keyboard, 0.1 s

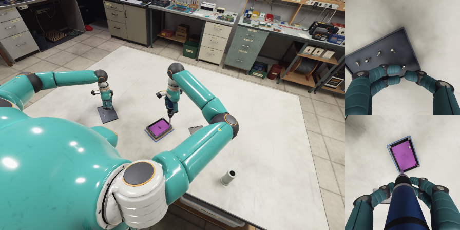R 41 592 567, -1 100 2, -38 -3 92, 27, tips 0 -23 144, 12 21 146, -12 21 146. L -352 754 717, 0 100 0, -5 0 100, 6, tips 0 12 129, 12 -11 131, -12 -11 131. Base. Camera 1530, 6 74 66, 100 -8 0

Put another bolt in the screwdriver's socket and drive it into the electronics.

R> x15 L> d1 f3
